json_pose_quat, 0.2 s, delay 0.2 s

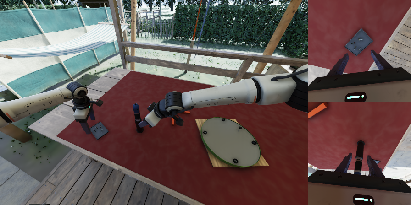R 481 88 142, 28 48 -83, -87 49 -1, 60. L 470 422 68, -5 17 -98, -97 -26 0, 90. Base. Camera 152 8 595, 72 7 -69, 9 -100 0
{"right": {"position": [0.481, 0.088, 0.142], "rotation": [0.255, -0.481, 0.826, 0.145], "gripper": 0.060}, "left": {"position": [0.470, 0.422, 0.068], "rotation": [0.054, -0.790, 0.606, 0.071], "gripper": 0.090}, "base": [0.000, 0.000, 0.000]}

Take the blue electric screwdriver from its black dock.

{"right": {"position": [0.496, 0.114, 0.142]}}
